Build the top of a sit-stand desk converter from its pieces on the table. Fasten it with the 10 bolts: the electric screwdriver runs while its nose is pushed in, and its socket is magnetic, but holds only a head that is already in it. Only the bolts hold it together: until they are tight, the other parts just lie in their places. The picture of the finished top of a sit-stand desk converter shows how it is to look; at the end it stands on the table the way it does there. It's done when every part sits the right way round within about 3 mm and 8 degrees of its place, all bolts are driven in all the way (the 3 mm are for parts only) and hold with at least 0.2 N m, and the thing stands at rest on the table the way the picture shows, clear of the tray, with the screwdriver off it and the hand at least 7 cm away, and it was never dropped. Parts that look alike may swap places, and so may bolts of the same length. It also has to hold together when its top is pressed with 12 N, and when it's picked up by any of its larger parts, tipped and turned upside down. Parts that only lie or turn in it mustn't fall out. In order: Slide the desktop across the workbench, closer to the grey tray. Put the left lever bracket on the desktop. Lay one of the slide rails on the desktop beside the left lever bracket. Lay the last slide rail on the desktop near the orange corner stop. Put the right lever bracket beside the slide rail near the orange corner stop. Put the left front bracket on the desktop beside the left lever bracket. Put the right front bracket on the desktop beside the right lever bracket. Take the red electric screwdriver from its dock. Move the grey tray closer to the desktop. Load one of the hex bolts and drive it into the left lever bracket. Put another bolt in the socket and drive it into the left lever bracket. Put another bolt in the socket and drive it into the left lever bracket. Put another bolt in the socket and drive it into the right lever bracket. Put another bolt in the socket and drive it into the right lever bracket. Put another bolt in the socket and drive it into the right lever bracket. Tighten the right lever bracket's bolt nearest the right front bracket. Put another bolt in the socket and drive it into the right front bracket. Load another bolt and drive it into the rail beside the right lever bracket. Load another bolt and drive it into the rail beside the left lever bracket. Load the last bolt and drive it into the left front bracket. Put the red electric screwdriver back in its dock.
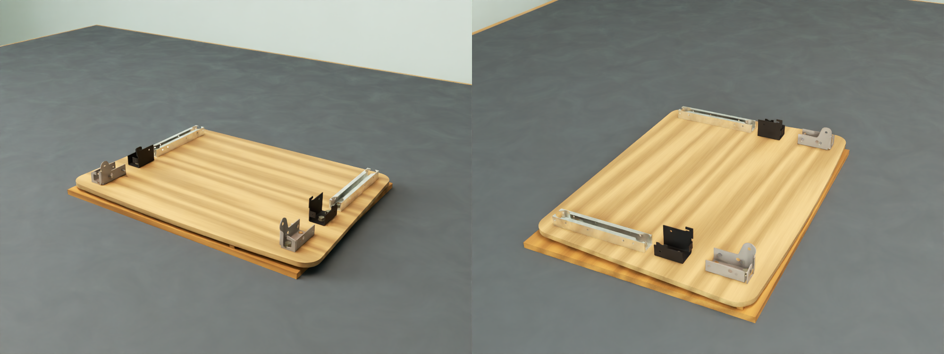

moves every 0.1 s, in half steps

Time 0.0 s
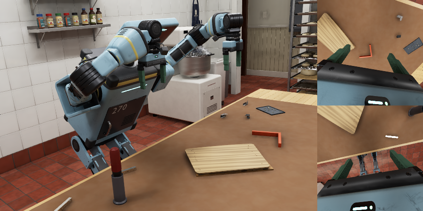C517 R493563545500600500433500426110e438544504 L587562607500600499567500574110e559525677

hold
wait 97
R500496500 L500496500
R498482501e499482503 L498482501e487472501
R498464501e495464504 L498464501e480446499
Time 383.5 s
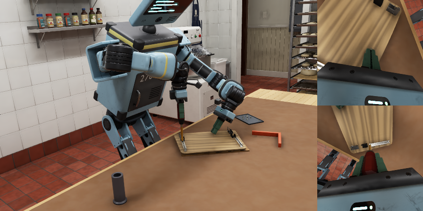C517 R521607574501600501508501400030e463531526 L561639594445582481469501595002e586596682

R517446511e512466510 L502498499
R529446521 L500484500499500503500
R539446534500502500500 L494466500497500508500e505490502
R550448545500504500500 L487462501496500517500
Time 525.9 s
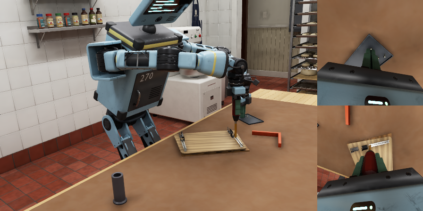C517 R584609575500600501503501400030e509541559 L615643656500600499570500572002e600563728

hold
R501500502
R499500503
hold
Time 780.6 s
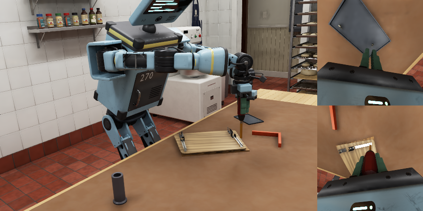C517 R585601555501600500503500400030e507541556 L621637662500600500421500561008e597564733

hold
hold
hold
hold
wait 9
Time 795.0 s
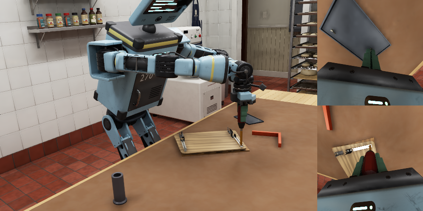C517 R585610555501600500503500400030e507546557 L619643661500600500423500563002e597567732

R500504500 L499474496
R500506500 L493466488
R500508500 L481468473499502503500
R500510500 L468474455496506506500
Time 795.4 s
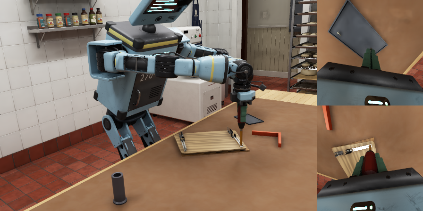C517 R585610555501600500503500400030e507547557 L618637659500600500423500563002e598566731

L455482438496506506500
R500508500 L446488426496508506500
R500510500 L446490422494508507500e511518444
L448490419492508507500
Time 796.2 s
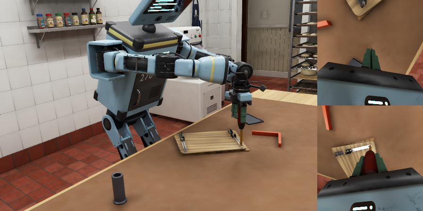C517 R585611555501600500503500400030e507547557 L595631627490599492431499572002e601574706

L448492419492508507500
L448492419491508505500
L447492418493508505500
L446494422494508507500e487508428
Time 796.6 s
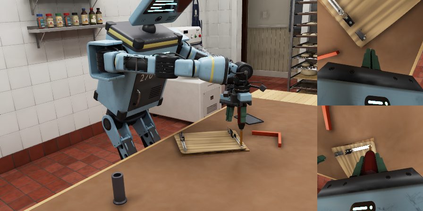C517 R585611555501600500503500400030e507547557 L584630609485598488435499576002e599578690

L450500431494506507500
L462510446493504505500
R500510500 L476524464
L486536480498502501500
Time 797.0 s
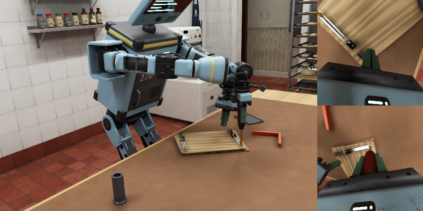C517 R585611555501600500504500400030e507547557 L574631595480597484438500578002e596580679

L495540491
L497536499
L500528500
L501520502
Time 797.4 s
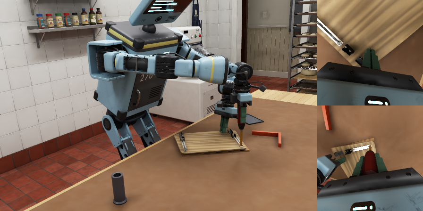C517 R585611555501600500504500400030e507547557 L573639594480597484439500579002e594584679

L500512500
R500510500 L500512500
hold
hold
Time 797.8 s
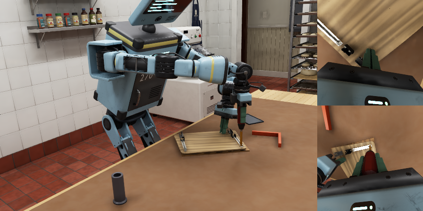C517 R585611555501600500504500400030e507547557 L573640594480597484439501579002e594584679

hold
hold
R500510500
hold
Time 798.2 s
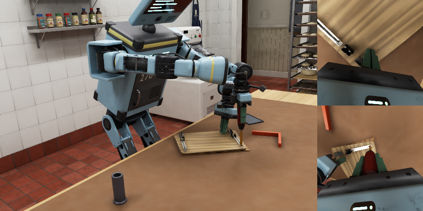C517 R585611555501600500504500400030e507547557 L573640594480597484439500579002e594584679

hold
hold
hold
hold
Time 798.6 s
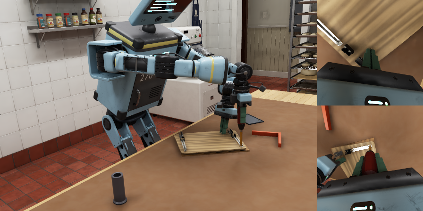C517 R585611555501600500503500400030e507547557 L573640594480597484439500579002e594584679

hold
hold
hold
hold
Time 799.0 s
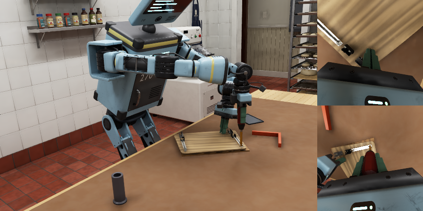C517 R585611555501600500504500400030e507547557 L573640594480597484439500579002e594584679

hold
hold
hold
hold
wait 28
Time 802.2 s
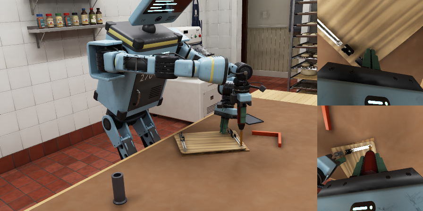C517 R585611555501600500503500400030e507547557 L573640594480597484439500579002e594584679

hold
hold
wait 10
R500506500502498499500
R500500500502494499500
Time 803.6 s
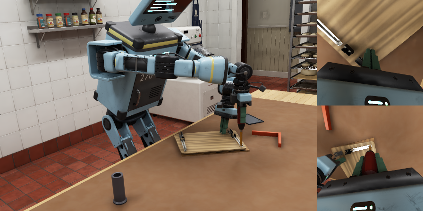C517 R584611555501600500504500400030e507547556 L573640594480597484439500579002e594584679

R500490500503494501500
R500474500503496501500
R499454503 L498510501
R494450511500498500500 L499502503
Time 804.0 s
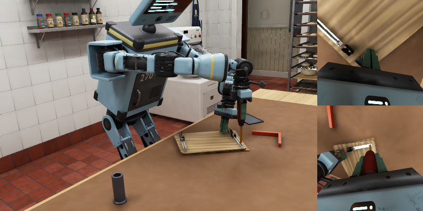C517 R584605555501600501507501400030e507545556 L573640593480597484439500579002e594584679

R490452525 L499492503
R482456543e485466484 L498478501497500503500
R472462562500502500500 L496466501493500509500
R466466573 L490468508488500518500
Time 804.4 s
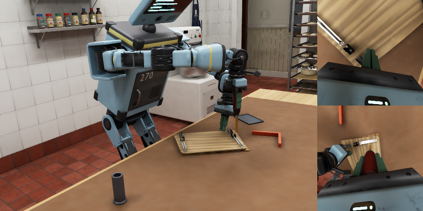C517 R580596564502600500508500400030e503538552 L572635594477596481439501579002e595583680

R463470576501502502500 L484476515482500526500
R464468578e491474493 L480480521474500533500e504516567
R465468582501502502500 L477482524468500540500
R465468582 L478482526467500543500
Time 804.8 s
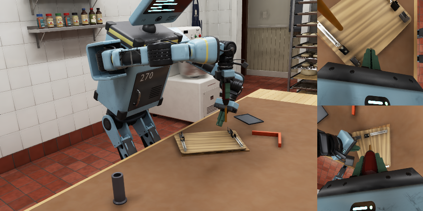C517 R573590579501600500507500400030e501533550 L569631597459585468439500579002e595586694

R465470582502502499500e503476507 L480482525467500543500
R464470580502504499500 L480482525467500543500
R464470578 L480480527467500543500
R468476572 L481480529467500543500
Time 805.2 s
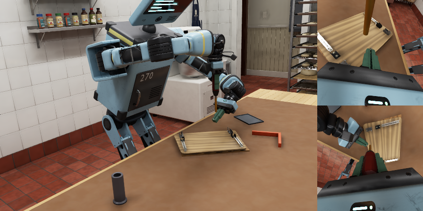C517 R564582599501600501504501400030e502528552 L564626604433553448438500579002e590594709

R474488559 L481482529468500540500
R482496541501502502500 L485484523473500536500
R489502526e505492509 L488486520477500530500
R494506513 L492492512486502518500e480516510
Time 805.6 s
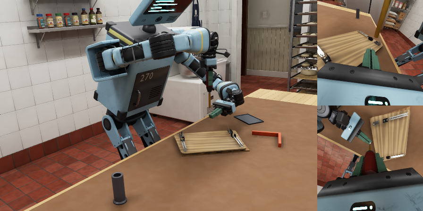C517 R560581609501600501503501400030e504526555 L561622609423522439438500578002e582601716

R498506505 L494496507493502509500
L499496503495500504500
hold
hold
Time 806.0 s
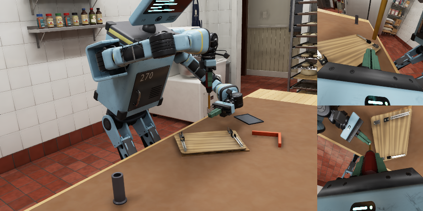C517 R560582610500600501503501400030e504525555 L560622610422516439438501579002e581602717

hold
hold
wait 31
R501502502
R503508501
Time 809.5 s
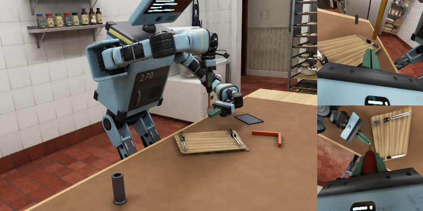C517 R560583610501600501503501400030e504525556 L560622610422516439438501579002e581602717

R503514501
R503520501
R503520501
R503516501
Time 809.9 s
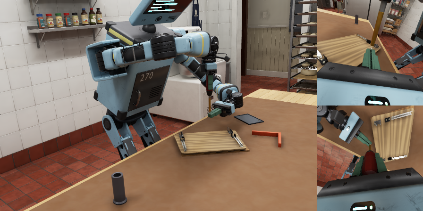C517 R560586610500600501503501400030e505528556 L560622610422516439438501579002e581602717

R501512502
R500508500
R500504500499494498500
R497502499499482498500
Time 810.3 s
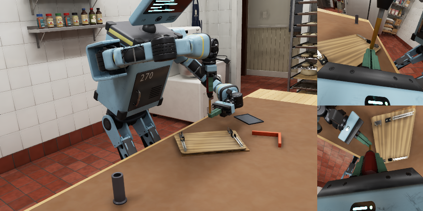C517 R561589610501600501505501400030e505529556 L560622610422516439438501579002e581602717

R498502501500470500500
R500502500500462500500
R503502501498456501500
R501500504500454500500
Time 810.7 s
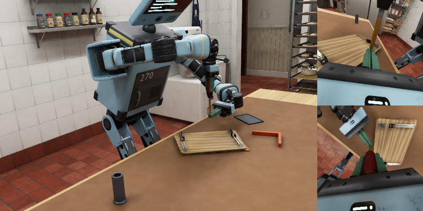C517 R561589610501600501532500405030e505531556 L560622610422516439438501579001e581602717

R500500504500458500500
R497502503500468500500
R498502501500480500500
R499502498500496500500
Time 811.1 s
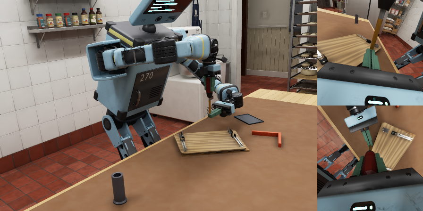C517 R560589611501600500555500416030e506532556 L560622610422516439438501579001e581602717

R499502498500522500500
R499502498500554500500e498492501
R499502498500576500500
R499502498500588500500
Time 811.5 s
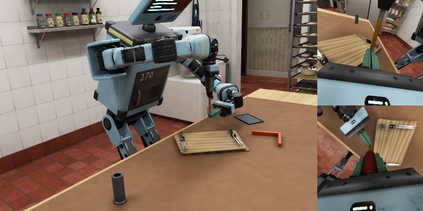C517 R560589611501600501522500403030e505530556 L560622610422516439438501579001e580601716

R499504498501594502500e501490502
R502500499501596502500 L500496500
R500500500500594500500
R500500500502596499500e498486501
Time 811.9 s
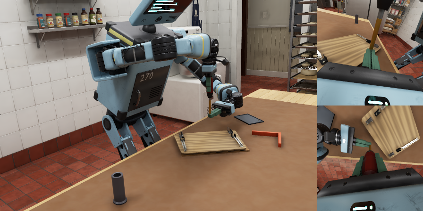C517 R561589610501600500460500408030e505528556 L560622610422516439438501579001e581602717

R500502500502574499500 Le502498499
R500502500502534499500
hold
hold
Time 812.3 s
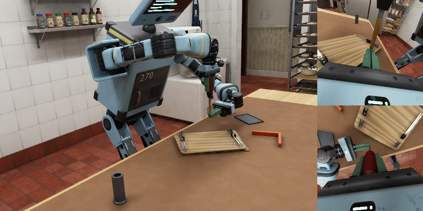C517 R560589610501600500426501433030e505526556 L560622610422516439438501579001e581602717

hold
R501500502
hold
hold
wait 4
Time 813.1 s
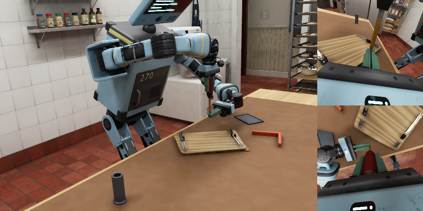C517 R560589610501600500426501433030e505526556 L560622610422516439438501579001e581602717

R500502500500504500500
R497502499502514499500
R497500499502524499500
R499500498500534500500
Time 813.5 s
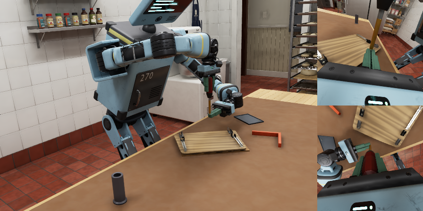C517 R560589610501600501418501443030e505526556 L560622610422516439438501579002e581602717

R502502499500542500500
R503502501502546499500
R501502504502544499500
R500500504499536498500
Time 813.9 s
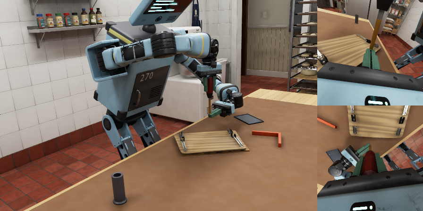C517 R560589610500600500404500474030e505525557 L560622610422516439438501579002e581602717

R497500503501526497500
R498500501502510499500
R499500498502490499500
R502500499502460499500
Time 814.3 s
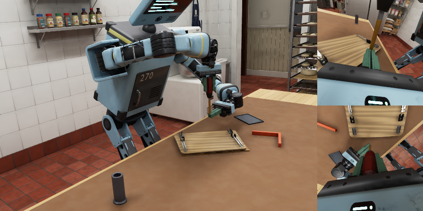C517 R560589610501600500404501473030e505525556 L560622610422516439438501579002e581602717

R502500499500432500500e501508497
R503500501500416500500 Le499500498
R501498502500408500500
R501496502499404498500
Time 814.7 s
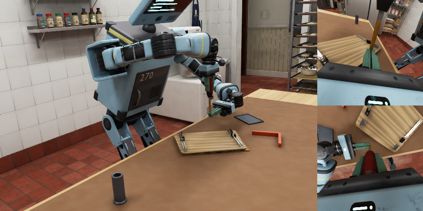C517 R560589610501600500433501426030e505526556 L560621610422516439438501579002e581601717

R499506503500406500500
R501498502500406500500
R501498502500412500500e499508498
R498500501502448499500
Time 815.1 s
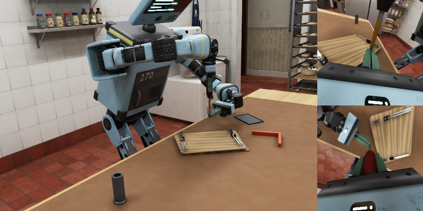C517 R560589610501600500496500400030e505530556 L560621610422516439438501579002e581601717

R498500501
hold
R501498502500500500500
hold
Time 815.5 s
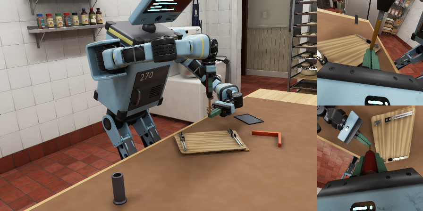C517 R560589610501600500503500400030e505530556 L560622610422516439438501579001e581601717

hold
hold
hold
hold
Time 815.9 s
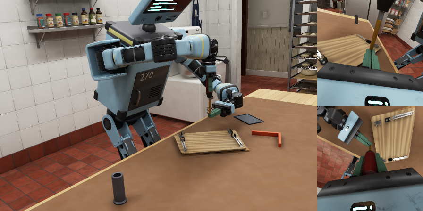C517 R560589610501600500503500400030e505530556 L560622610422516439438501579001e581601717

hold
hold
hold
hold
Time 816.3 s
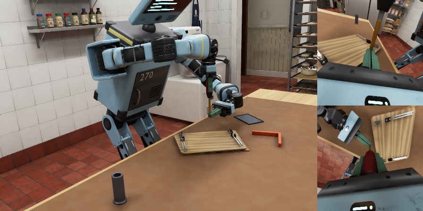C517 R560589610501600500503500400030e505530556 L560622610422516439438501579001e581601717

hold
hold
hold
hold
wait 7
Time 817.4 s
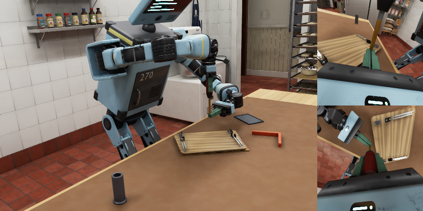C517 R560589610501600500503500400030e505530556 L560622610422516439438501579001e581601717

L500500500500500500514
L500500500500500500512
hold
hold
R500496500
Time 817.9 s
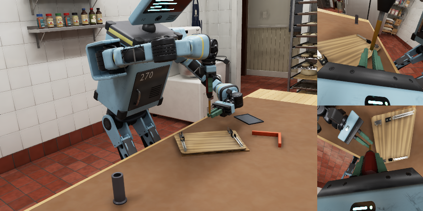C517 R560589611501600501503500400030e505530556 L560622610422516439438501579013e581601717

R500492500
R500484500
R500476500
R499476498
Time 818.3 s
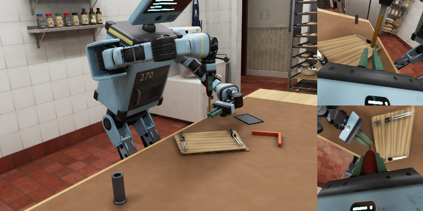C517 R560587611501600500503500400030e505529556 L560622610422516439438501579013e581601717

R501480497
R502488499
hold
R500498500
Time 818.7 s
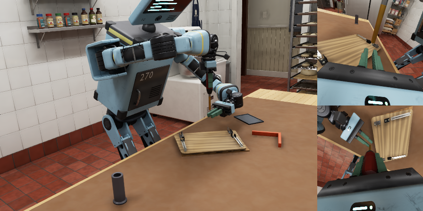C517 R560584610501600500503500400030e505527556 L560622610422516439438501579013e581601717

hold
hold
hold
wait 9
R497500497 L503500501
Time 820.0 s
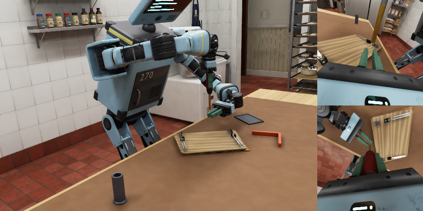C517 R560584610501600500503500400030e505527556 L560622610422516439438501579013e581601717

R492502490 L508502505
R484504476 L517502511501500497500
R474504461 L530504516504500494500
R466506445e459500454 L545506523508502486500
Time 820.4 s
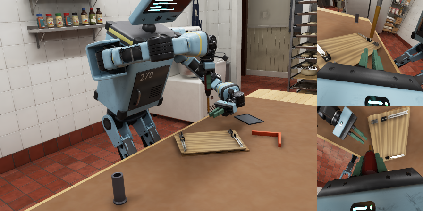C517 R557585605501600500503500400030e501528551 L564622613423518439438501579013e582600718

R459512432 L559510531510502477500
R455514427 L571514533515502466500
R453514428e438506449 L580518529520504458500
R451518429501500502500 L582524530523506455504
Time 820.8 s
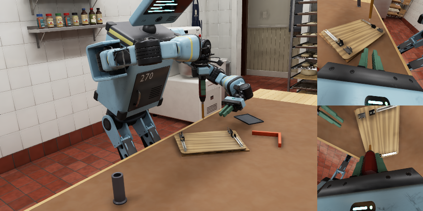C517 R547588590501600501503501400030e488530539 L579625619429543445441506580013e589592720

R451514429 L585522532523508453500
R449514428 L588520535523508453500
R448514426e424508463 L586518535525508454497
R448516426 L586518535527510453500
